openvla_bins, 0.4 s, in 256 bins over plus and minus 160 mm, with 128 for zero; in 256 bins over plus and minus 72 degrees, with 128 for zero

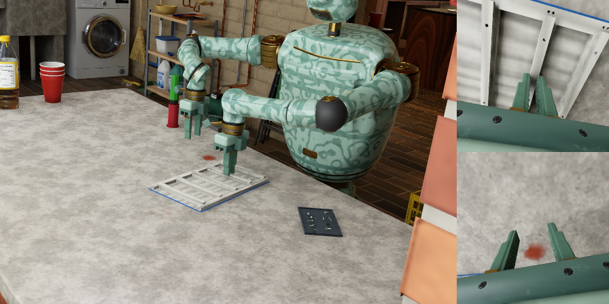R -119 -62 1897, -9 94 34, 53 -25 81, 44. L 2 55 1710, -9 94 33, 62 -21 76, 10. Base. Camera 1415, 9 -94 -34

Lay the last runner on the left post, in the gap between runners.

128 128 128 128 128 128 103 128 131 129 128 128 128 0 128 128 128
